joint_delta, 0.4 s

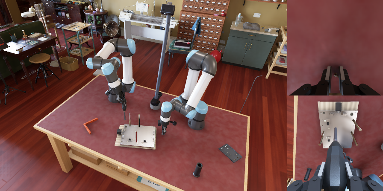R joints 17 1 86 86 71 -93, 468 -72 384, -11 31 -94, -94 -34 0, 32. L joints 19 -4 148 143 90 -46, 298 195 30, 1 0 -100, 91 41 0, 13. Camera 1371 488 1252, -72 -33 -61, -42 91 2

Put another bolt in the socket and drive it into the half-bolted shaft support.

R500500499499500500490 L503490490480500589498
